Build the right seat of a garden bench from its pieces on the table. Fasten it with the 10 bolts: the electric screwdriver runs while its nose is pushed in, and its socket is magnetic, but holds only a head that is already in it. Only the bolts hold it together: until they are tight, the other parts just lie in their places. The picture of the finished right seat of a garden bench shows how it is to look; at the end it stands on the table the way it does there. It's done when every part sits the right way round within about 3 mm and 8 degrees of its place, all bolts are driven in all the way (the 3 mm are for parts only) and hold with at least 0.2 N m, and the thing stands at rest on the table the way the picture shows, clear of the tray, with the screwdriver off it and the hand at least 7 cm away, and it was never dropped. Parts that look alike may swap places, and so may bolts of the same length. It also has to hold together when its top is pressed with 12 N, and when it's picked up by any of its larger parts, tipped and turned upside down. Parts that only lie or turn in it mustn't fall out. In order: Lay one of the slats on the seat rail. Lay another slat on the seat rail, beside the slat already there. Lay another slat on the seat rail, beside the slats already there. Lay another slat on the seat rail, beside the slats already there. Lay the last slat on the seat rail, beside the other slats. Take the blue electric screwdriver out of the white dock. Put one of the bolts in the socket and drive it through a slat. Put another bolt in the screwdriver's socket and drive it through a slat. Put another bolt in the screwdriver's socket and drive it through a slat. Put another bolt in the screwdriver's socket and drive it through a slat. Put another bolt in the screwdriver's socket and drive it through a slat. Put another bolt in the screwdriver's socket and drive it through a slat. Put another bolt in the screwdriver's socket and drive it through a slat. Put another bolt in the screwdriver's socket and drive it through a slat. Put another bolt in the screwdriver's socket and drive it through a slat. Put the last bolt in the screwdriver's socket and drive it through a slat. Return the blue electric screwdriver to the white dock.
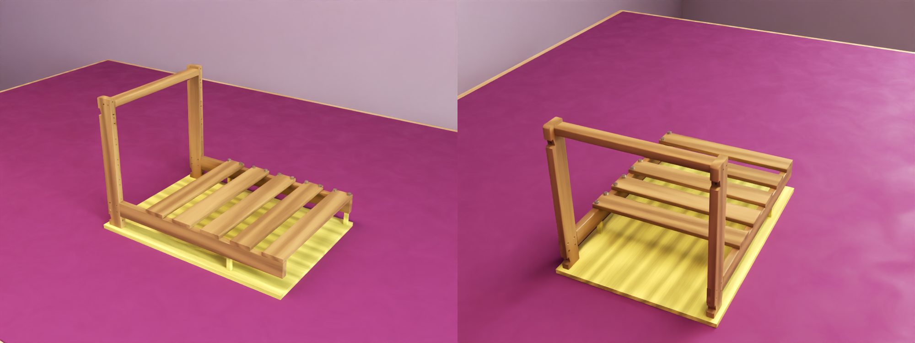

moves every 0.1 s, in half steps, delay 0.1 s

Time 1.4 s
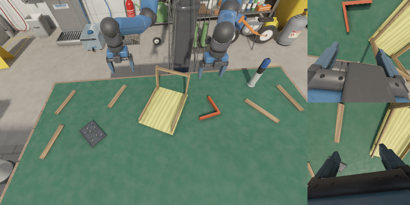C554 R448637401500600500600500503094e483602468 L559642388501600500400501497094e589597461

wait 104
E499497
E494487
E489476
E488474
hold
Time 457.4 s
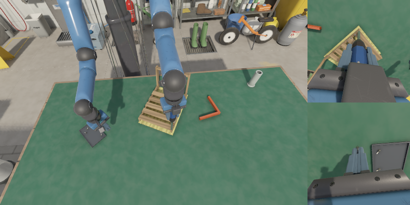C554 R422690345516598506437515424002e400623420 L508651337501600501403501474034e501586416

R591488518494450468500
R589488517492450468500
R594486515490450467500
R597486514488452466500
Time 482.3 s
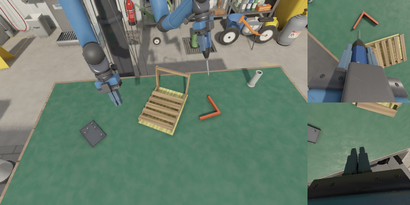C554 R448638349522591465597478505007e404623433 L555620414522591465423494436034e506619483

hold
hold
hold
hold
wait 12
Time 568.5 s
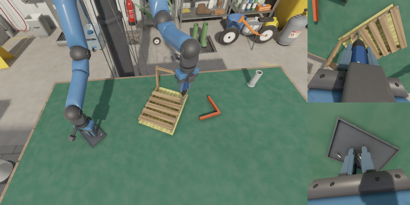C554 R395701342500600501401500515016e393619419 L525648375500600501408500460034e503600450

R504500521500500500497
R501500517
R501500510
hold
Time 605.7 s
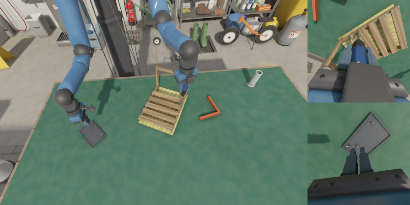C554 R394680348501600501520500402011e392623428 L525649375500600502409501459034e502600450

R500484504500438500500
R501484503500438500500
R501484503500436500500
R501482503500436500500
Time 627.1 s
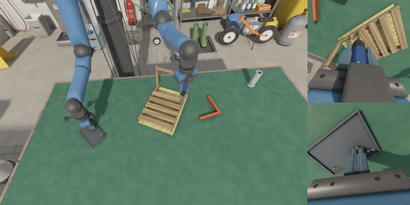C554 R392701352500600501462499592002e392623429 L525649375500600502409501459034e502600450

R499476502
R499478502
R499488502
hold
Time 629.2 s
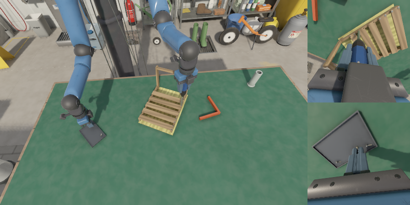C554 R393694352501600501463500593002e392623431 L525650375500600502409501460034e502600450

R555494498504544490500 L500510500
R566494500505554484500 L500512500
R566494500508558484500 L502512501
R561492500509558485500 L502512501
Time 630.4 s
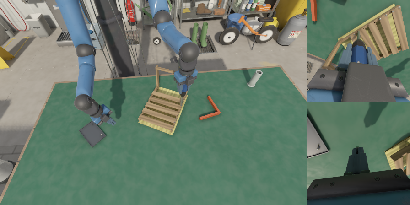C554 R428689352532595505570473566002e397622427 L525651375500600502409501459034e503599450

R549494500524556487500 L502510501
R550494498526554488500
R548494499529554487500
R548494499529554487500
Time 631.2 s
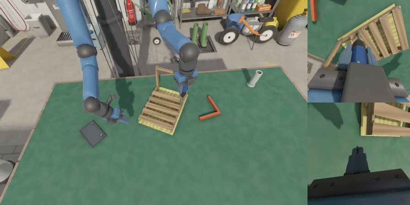C554 R450686352554584507583449478002e400621424 L525652375500600502409501459034e503599450

R552494499536548487500
R552494499540548489500
R554494500540546489500
R555494498540544489500
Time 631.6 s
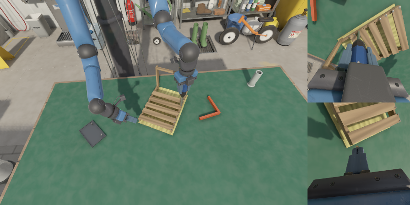C554 R461685352564577508563454437002e402620422 L525652375500600502409501459034e503599450

R558494498542542488500
R560492497544542489500 L502512501
R565490497544540489500
R560492497541536490500
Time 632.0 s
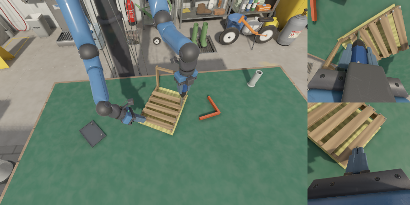C554 R474683352572568509534476409002e406617418 L525652375500600502409501459034e503599450

R550496498533528492500
R535504500522518495500 L500510500
R521512501511508497500
R508514498
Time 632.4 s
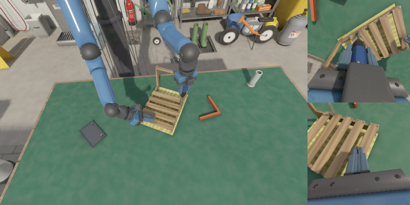C554 R485682352578562509512499401002e410614414 L525652375500600502409501459034e503599450

R503516499 L502510501
R502512501
R500506500
hold
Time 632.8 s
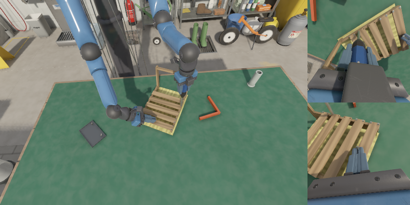C554 R486685352579561510512501401002e411613411 L525652375500600502409501459034e503599450

hold
hold
hold
hold
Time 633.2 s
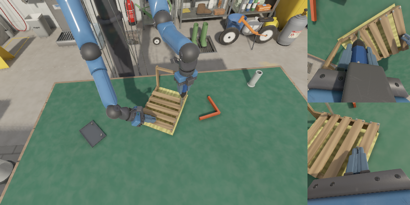C554 R486685352579561509512500401002e411613411 L525652375500600502409501459034e503600450

L500510500
hold
hold
hold
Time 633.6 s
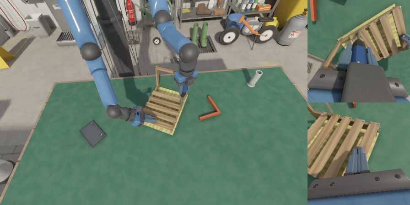C554 R486685352579561509511500401002e411613411 L525652375500600502409501459034e503600450

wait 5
L500506500
L500500500
L500488500
L500472500
R500504500 L500464500
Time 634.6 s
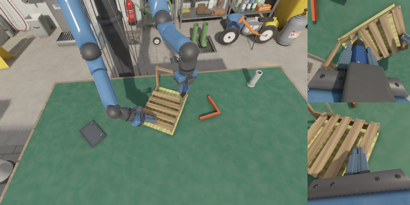C554 R486685352579561510512501401002e411613412 L525651375500600502409501459034e502600450

L500472500
R501498498 L497484501499500502500
R501490498 L491488499
R496480502 L472494504496500507500
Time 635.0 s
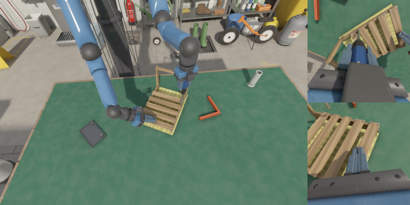C554 R486685351579561510512501401002e411613412 L525646375500600501409501460034e503600450

R486476508499498502500 L449498511492498514500
R462476519498492503500 L423502519486494522500
R437478530498486503500 L402504522483492532500
R419486540499478506500 L393506521480492537500
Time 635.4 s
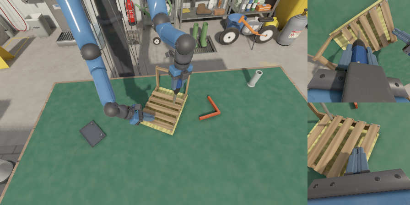C554 R483680353577562511514500401002e408616416 L514646377490599495410488458034e500605455

R411494546498470508500 L391508518478492540500
R407512549499466506500 L394512520478492543500
R409530550499466506500 L397516523479494541500
R419538544499470506500 L405518521483494536500
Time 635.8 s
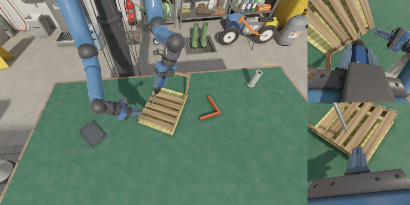C554 R463680362571566525534499406002e401620423 L490648381462590478421456457034e495615469

R428540538500474504500 L414518518487494529500
R444534527501482503500 L435520510491498518500
R465524516501490503500 L462522500496500507500
R481512507 L484514495
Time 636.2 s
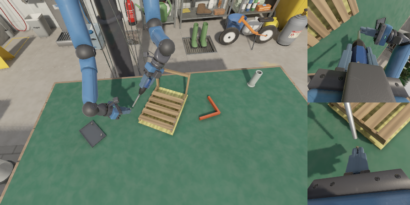C554 R448688370563568536550500414002e398621423 L472653385446578468433437460034e490621481

R495504501
hold
R500500500500498500500
L499498502
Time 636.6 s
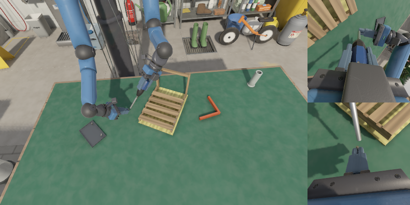C554 R446689371562569538552500414002e397621423 L470655384445577468434436461034e489621481

hold
hold
hold
hold
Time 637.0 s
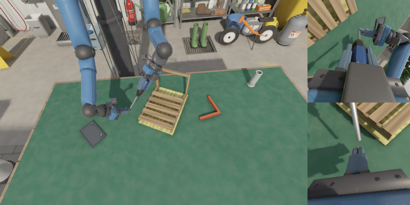C554 R446689371562569538553500415002e397620423 L470655384445577468434437461034e489621481

hold
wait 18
L499498502
L492502505
L487506506
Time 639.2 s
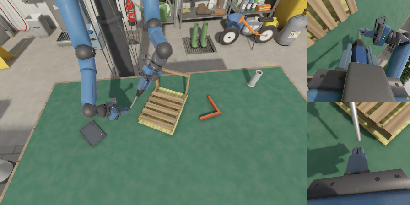C554 R446689371562569538553500415002e397620423 L470655384445577468434436461034e489621481

L485506505499500502500
R499496502 L489504503
hold
hold
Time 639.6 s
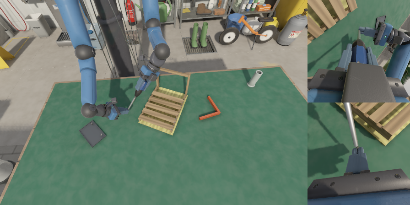C554 R446689371562569538553500415002e397621423 L467657385445577468434436461034e489622483

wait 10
L497500501
L496502500
L496506500
R502498501 L495508497
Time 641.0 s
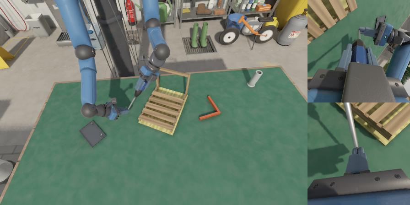C554 R445689371562569538552500415002e397621423 L467657385445577468434436461034e488622483

L493508496
L493508496
hold
L495502501500500500490
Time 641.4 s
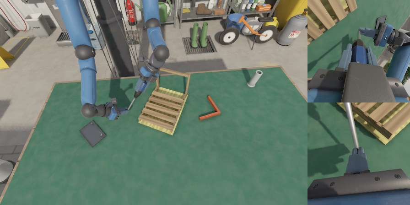C554 R445690371561569538552500415002e397621423 L466659384445577468434436461033e488622482

L500494504499500502490
L503492507499500502490
L502496504499500502490
hold
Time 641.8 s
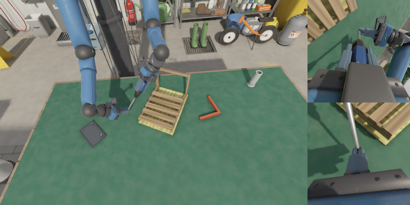C554 R445689371562569538553500415002e397621423 L467658384445577467434436461034e488622483

hold
hold
L499496502
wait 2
L499498502
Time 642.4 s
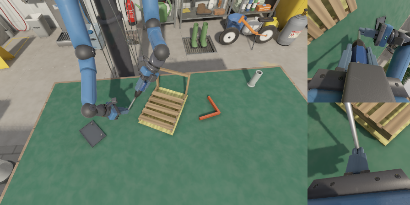C554 R446689371562569538553500415002e397621423 L467658384445577467434436461034e488622483

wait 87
R500500500500502500507
hold
R500500500500500500500 L499496502502502501500
hold
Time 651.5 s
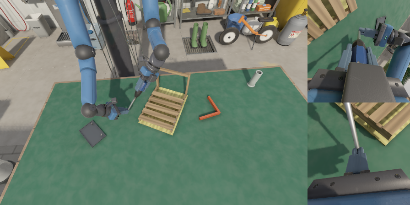C554 R446689371562569538552500415002e397621423 L467658384445577467434436461034e488622483

hold
hold
R498498499
R492492498
